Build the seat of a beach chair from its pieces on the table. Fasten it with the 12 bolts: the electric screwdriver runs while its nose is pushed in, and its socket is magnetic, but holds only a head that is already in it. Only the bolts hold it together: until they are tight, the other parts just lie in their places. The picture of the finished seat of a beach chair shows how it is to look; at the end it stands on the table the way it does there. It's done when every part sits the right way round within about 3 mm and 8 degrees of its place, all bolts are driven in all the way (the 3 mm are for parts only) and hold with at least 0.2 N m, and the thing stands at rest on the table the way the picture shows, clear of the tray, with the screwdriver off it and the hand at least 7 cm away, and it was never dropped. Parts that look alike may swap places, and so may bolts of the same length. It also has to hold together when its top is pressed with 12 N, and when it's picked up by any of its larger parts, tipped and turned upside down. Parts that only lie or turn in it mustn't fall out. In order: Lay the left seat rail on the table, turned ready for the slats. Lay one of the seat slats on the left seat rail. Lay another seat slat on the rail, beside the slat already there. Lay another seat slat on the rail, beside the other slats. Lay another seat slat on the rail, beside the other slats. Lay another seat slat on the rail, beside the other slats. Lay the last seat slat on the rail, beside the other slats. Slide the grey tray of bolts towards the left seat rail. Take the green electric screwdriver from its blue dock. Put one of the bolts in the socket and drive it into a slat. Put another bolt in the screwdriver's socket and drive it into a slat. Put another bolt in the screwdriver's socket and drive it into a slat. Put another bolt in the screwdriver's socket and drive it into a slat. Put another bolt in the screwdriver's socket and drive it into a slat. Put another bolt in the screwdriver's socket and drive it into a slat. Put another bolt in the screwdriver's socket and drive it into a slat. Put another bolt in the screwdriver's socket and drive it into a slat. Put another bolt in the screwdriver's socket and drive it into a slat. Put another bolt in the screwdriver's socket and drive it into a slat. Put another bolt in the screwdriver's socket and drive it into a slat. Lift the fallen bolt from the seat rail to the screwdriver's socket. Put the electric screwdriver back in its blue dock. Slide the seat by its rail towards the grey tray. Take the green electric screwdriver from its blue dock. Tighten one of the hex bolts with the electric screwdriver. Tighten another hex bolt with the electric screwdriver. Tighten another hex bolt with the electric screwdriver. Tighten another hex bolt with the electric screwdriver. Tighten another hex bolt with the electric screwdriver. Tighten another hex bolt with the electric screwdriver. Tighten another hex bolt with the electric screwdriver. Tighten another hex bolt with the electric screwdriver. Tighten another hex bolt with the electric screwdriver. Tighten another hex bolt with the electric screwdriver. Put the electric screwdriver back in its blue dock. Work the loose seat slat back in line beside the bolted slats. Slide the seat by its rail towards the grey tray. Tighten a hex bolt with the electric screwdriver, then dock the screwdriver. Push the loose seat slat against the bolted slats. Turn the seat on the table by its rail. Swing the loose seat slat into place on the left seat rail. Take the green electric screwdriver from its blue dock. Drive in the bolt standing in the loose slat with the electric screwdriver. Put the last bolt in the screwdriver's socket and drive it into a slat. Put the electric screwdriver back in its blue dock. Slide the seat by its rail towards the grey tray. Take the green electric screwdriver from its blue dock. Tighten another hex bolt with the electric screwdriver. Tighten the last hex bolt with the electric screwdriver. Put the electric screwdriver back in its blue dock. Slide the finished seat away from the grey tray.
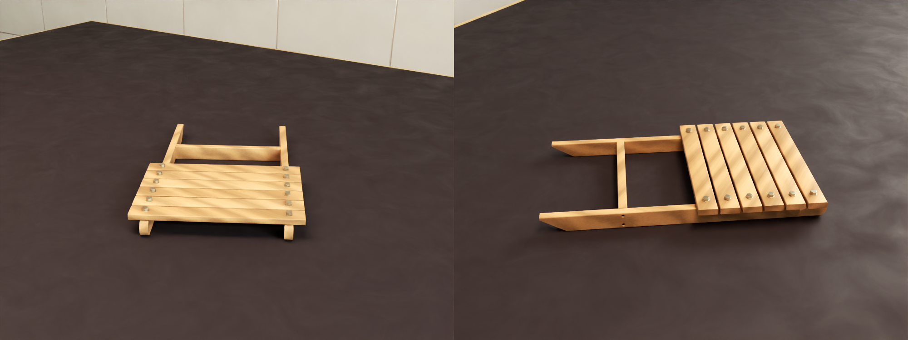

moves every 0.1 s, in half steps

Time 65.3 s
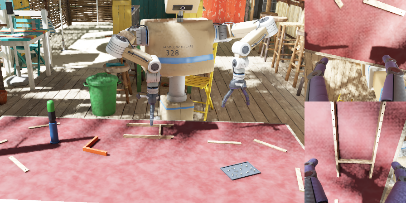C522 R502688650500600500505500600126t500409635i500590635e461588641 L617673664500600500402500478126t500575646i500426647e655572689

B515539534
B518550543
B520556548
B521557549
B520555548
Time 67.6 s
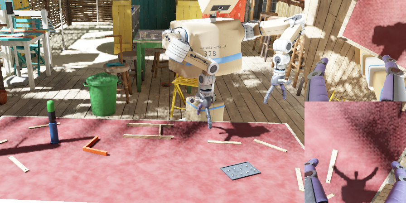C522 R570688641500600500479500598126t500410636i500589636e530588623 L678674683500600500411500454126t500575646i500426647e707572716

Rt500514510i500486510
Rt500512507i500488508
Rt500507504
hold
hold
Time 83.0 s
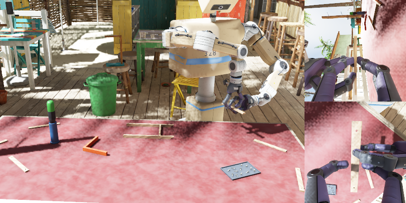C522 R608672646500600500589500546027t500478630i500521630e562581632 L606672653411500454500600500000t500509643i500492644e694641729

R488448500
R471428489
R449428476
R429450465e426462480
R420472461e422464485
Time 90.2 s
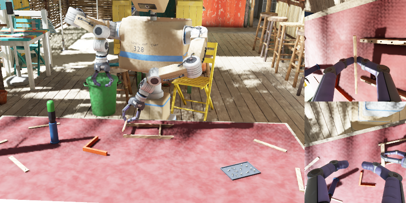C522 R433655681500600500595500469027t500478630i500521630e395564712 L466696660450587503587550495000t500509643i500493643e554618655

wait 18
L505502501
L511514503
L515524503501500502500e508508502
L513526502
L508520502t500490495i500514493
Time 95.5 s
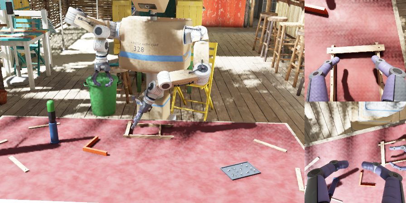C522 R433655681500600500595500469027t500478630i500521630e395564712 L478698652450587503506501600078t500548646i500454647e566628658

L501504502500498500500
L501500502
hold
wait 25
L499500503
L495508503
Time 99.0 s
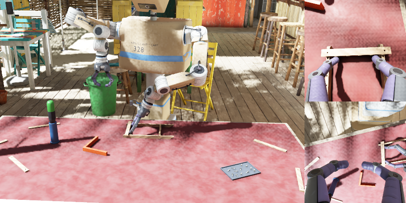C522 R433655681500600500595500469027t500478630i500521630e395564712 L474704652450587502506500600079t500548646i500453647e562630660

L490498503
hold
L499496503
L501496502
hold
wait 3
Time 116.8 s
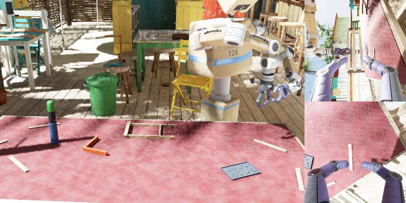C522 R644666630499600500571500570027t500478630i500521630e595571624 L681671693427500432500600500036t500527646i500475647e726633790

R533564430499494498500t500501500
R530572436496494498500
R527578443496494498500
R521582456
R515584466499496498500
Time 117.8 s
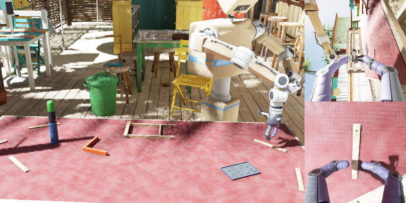C522 R652700614499600500567500574026t500479630i500521630e608600629 L681671693427500432500600500036t500527646i500475647e727633790

hold
R497498502
hold
hold
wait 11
R497506502
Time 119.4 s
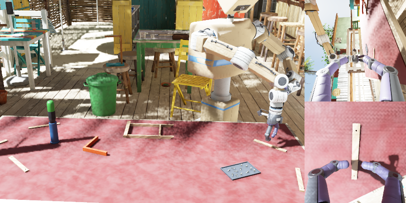C522 R652701614500600500567500574026t500479630i500521630e608600629 L681671693427500432500600500036t500527646i500475647e727633790

R495524503
R495536503
R497534502
R497522502499498498500
R496508500
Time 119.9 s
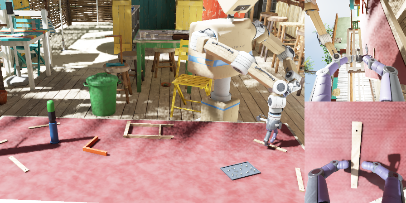C522 R652708614500600500567500575026t500479630i500521630e610606631 L681671693427500432500600500036t500527646i500475647e727633790

hold
R497498502
hold
hold
R498500501
R498504501
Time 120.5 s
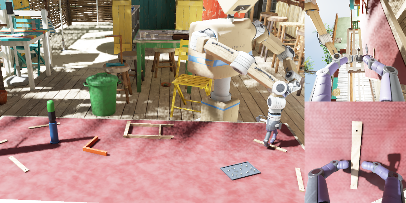C522 R652709614500600500567500575026t500479630i500521630e610606631 L681671693427500432500600500036t500527646i500475647e727633790

R498508501
R498508501
R497506502
R497504502
hold
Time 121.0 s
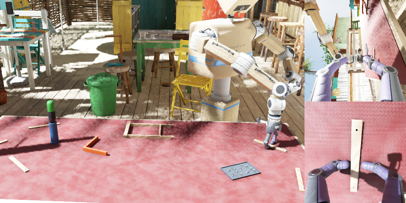C522 R652711614500600499567500574025t500479630i500521630e611608633 L681671694427500432500600500036t500527646i500475647e727633790

R497502502
Ri500499501
hold
Rt500502499i500497499
Rt500506497i500491496
R496500500t500511495i500484492
Rt500511495i500483491
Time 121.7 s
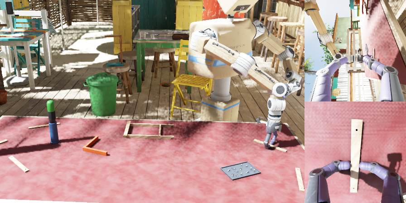C522 R652711614500600500567500575014t500484627i500514627e611609633 L681671693427500432500600500036t500527646i500475647e727633790

Rt500509497i500486494
R497498502t500510496
R497500502i500485493
Rt500511495i500483492
Rt500512494i500483491
R497500502
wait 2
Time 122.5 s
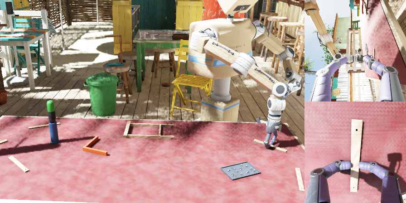C522 R652711614500600499567500574013t500485629i500514629e611609633 L681671694427500432500600500036t500527646i500475647e727633790

hold
hold
hold
hold
Re504526514
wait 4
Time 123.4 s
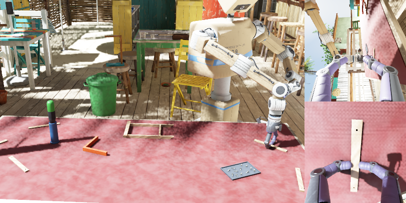C522 R652711614500600499567500575013t500485629i500515629e611611634 L681671694427500432500600500036t500527646i500475647e726633790

R492500502t500511494
R492484502 L484498488
R492462502i500482490 L466498469
R496434505500502500500 L444496451
R496418509i500482489 L433496440
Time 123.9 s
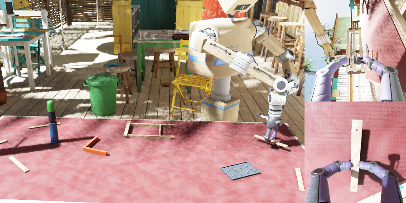C522 R652702614500600499567500574013t500485629i500514630e608606630 L673671686426500432500600500036t500527646i500474647e725636785

R496412521500504500500 L432496438
R493414536501504502500 L439496443
R492422551501506502500e487450485 L453496455
R490432563e493444492 L466496469e488510468
R489442576501506502500e500444500 L478496483
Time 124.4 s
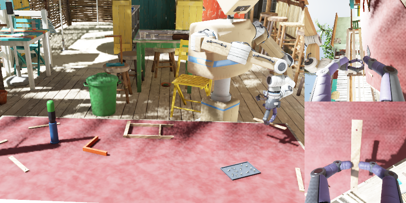C522 R651682625501600498570501572013t500485629i500514629e602592624 L661671674426500432500600500036t500527646i500474647e720642774

R492448581503506501500
R488464588503506501500e513464511
R491466584 Le496494498
R489472580501504502500e522468517 L489498493
R488480572e521472520 L473502481
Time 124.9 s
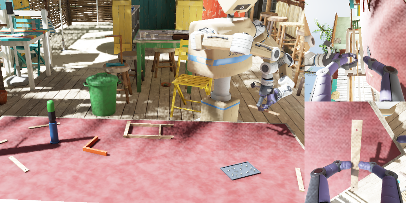C522 R649674646501600498573501568013t500485629i500514629e605582626 L659671672427500432500600500036t500527646i500474647e718642772

R492482553 L464494470e483510466
R491490540 L458498467
R495492524 L464496470
R494498510503500501500 L472500479
L484498488
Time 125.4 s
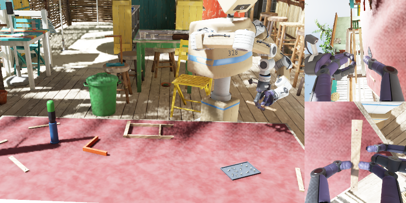C522 R648672654500600499573500568013t500485629i500514629e607579629 L650671665426500432500600500036t500527646i500474647e714644765

hold
hold
hold
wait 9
L494496497
L479496484
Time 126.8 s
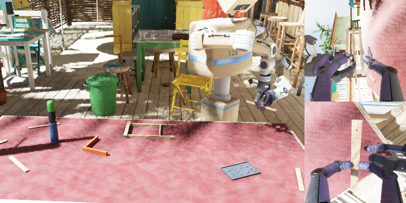C522 R648672653500600500573500568013t500485629i500514629e607579629 L650671664427500432500600500036t500527646i500474647e713644764

L468496477
L467498475
L476498482
L486498492
hold
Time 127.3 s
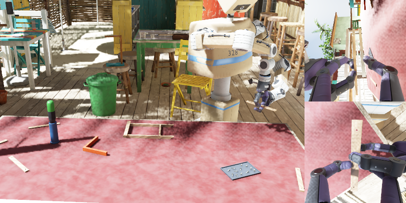C522 R648672653500600500573500568013t500485629i500514629e607579629 L644671659427500432500600500036t500527646i500474647e709646759

hold
Lt500496500i500505500
hold
Lt500496500i500505500
Lt500496500i500505500
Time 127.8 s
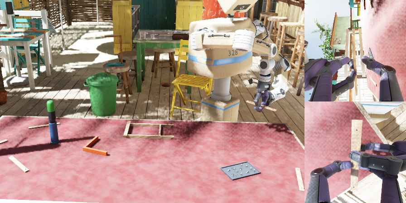C522 R648672653500600500573500568013t500485629i500514629e607579629 L644671659427500432500600500027t500523646i500479647e709646759

Lt500496500i500504500
Lt500496500
Lt500497499i500506498
Lt500491497i500515495
Lt500486495i500522491
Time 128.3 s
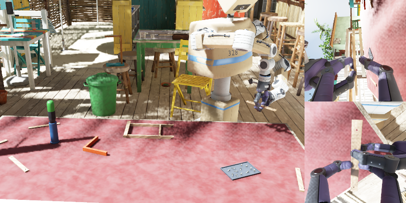C522 R648672653500600500573500568013t500485629i500514630e607579629 L644671659427500432500600500008t500514644i500490644e709646759

Lt500481492i500527486
Lt500484492i500524486
Ri500482488 Lt500483492i500525486
hold
Lt500483492
Li500525485
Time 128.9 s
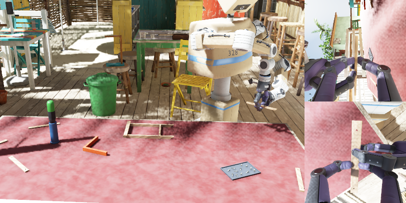C522 R648672653500600500573500568012t500485629i500514629e607579629 L644671659427500432500600500000t500510643i500494644e709646759

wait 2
Rt500509495i500485491
R499498503t500503498i500494497
Rt500499500i500501500
Rt500497500i500503500
R499500503t500495500i500505500 L498496501
Rt500493501i500506501
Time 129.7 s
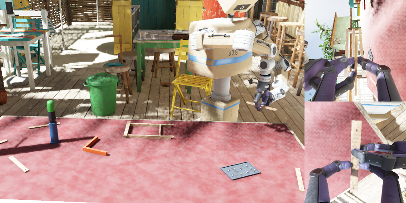C522 R648672654500600500573500568017t500483629i500516630e607579629 L644671659427500432500600500000t500510643i500494644e709646759

R498498501i500505501
hold
hold
hold
R498494501
R498476501
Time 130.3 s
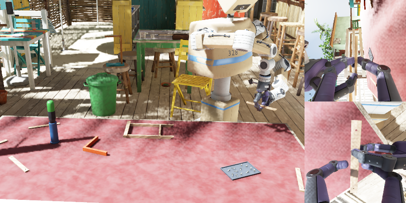C522 R648672654500600500573500568027t500477630i500521630e607579629 L644671659427500432500600500000t500510643i500494644e709646759

R495452499
R480432486e471440498
R464424470
R444440451
R433464440
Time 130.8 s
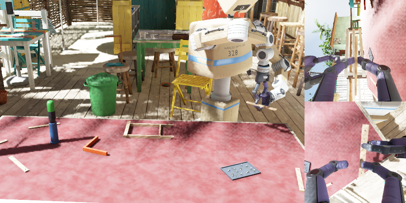C522 R641658648501600499573500568027t500477630i500521630e597567626 L644671659427500432500600500000t500510643i500494644e709646759

R433482440e426486471
R444490451
R458490464
R470492476
R484494488
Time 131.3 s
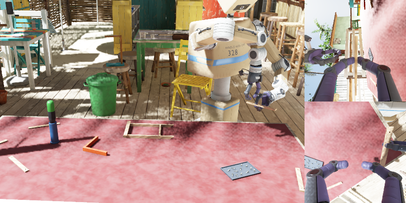C522 R628655635501600500573500568027t500477630i500521630e581565620 L643671659427500432500600500000t500510643i500494644e709646759

Lt500483491
hold
hold
hold
hold
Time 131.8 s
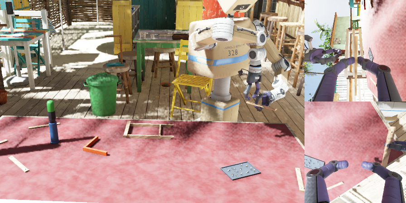C522 R628655635500600500573500568027t500477630i500521630e580565620 L643671659427500432500600500000t500510643i500494644e709646759

B499497495
B497491487
B494483477
B492477468
B489470458
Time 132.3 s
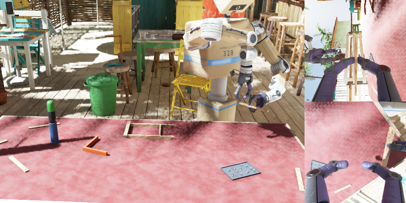C522 R613655631500600499578500562027t500477630i500521630e567565620 L630671654422500438500600500000t500510643i500494644e704646750

B487464449
B485459441
B483454433
B480449427
B479446423
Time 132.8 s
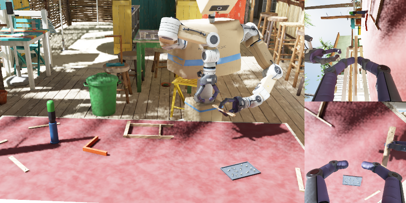C522 R564655625500600500590500543027t500477630i500521630e520565625 L586671644409500458500600500000t500510643i500494644e682646722

B478445421
B477442416
B476441415
B476440414
B476441415
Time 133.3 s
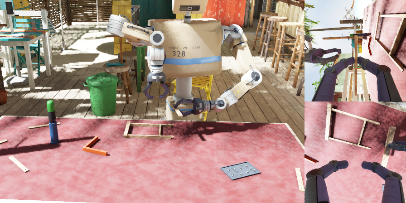C522 R501655636500600500599500514027t500477630i500521630e459565648 L528671647401500487500600500000t500510643i500494644e643646693

B478444419
B478445421
B480449427
B481452431
B483456437
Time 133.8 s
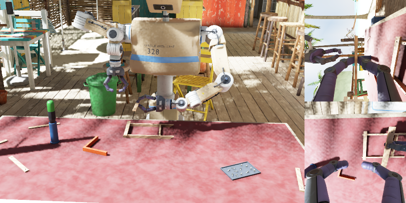C522 R454655658500600500599500489027t500477630i500521630e412565684 L483671662401500511500600500000t500510643i500494644e601646677

B486462446
B488467453
B491474463
B493480472
B496488482
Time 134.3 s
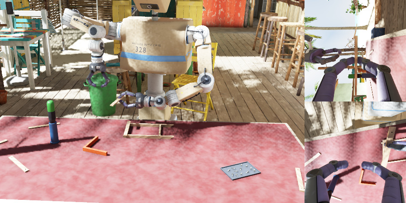C522 R426655679500600500596500473027t500477630i500521630e391565710 L455671678404500527500600500000t500510643i500494644e576646673

B498494492
hold
Li500525486
hold
hold
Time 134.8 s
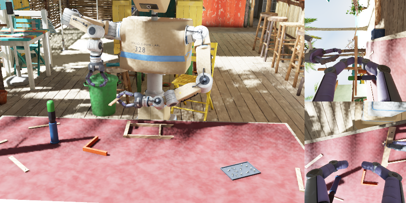C522 R425655680500600500596500472027t500477630i500521630e388565713 L454671679404500528500600500000t500510643i500494644e573646673

Li500525485
hold
hold
hold
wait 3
L508500498499500494500
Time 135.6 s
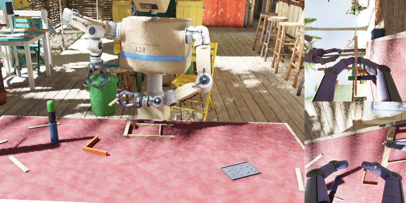C522 R425655679500600500596500472027t500477630i500521630e388565713 L454671679404501528501600500000t500510643i500494644e573646673

L520508486497498483500
L532518475495494468500
L540522470493492451500
L545524467490490434500
L547526466486488425500
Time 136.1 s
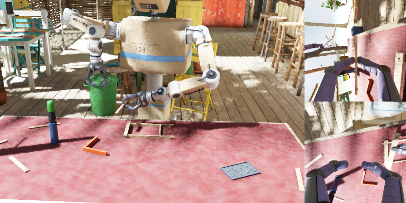C522 R425655679500600500596500472027t500477630i500521630e388565713 L463678671411540521540591495000t500510643i500494644e580637666

L544528465486486420500
L538530466486484425500
L533532465486486432500e419430459
L529532470488488447500
L522530474491492464500
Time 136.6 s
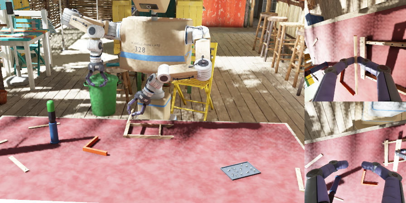C522 R425655679500600500596500472027t500477630i500521630e389565713 L473688662445583504583555495000t500510643i500494644e568621655

L517536481496496481500
L510538485
L501534495
L496522500
hold
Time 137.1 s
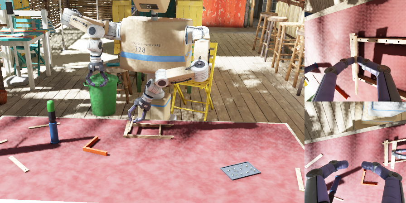C522 R425655679500600500596500472027t500477630i500521630e388565713 L474697659449586503586551495000t500510643i500494644e564623656

hold
hold
hold
hold
L501498502
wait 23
L501500502
L502512503
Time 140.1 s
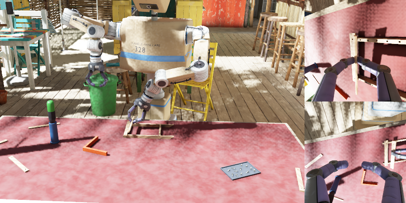C522 R425655679500600500596500472027t500477630i500521630e388565713 L474697659449586503586551495000t500510643i500494644e563623657

L502522503
L502524503
L502520503500500500500t500488494i500518490
L502510503t500496499i500506498
Lt500501500i500499500
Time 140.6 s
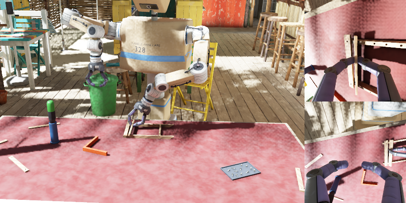C522 R425655679500600500596500472027t500477630i500521630e388565713 L474703659449586503586551495002t500511644i500493644e563626658

L503498501t500503500i500497500
Lt500505500i500494500
Lt500508501i500490501
Li500490502
hold
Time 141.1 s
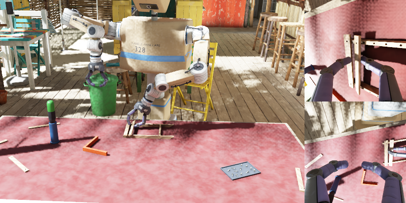C522 R425655679500600500596500472027t500477630i500521630e388565713 L474703659449586503586551495020t500520645i500483646e563626658

Lt500501501
L504498502
L508498502t500500501
L511498503
L513496502
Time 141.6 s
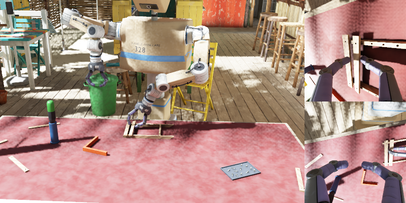C522 R425655679500600500596500472027t500477630i500521630e388565713 L475703659449586503586551495023t500520646i500481646e564626658

L514496501
L516494500
L516486500502498499500
L514476501504492500500
L511476498512478500500
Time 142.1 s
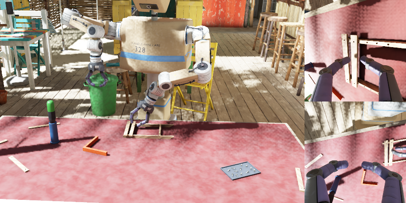C522 R425655679500600500596500472027t500477630i500521630e388565713 L479700659449586503586551498023t500520646i500481646e568625657

L508482498521466500500t500504500i500496501e505496497
L508486493530450496500
L508486491536438498500t500507500i500493500
L510488490540430498500t500507500i500492500
L510490490542426497500
